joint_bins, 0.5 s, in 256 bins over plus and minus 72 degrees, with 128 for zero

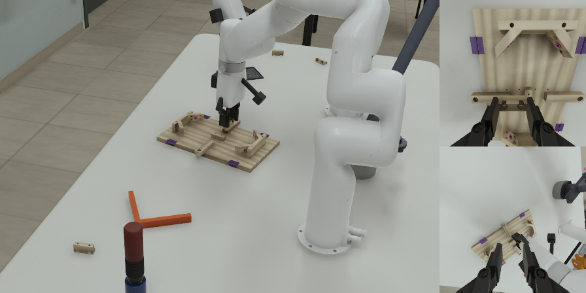R joints 15 -6 -8 124 20 83 132, 400 -204 232, -36 31 -88, -67 57 48, 33. L joints 87 22 -38 120 19 44 -160, 380 -53 79, 0 1 -100, 29 96 1, 43. Camera 65 1464 896, 19 -84 -51, -97 -24 4

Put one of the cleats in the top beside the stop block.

118 86 132 163 97 107 133 94 127 128 129 128 128 127 128 97
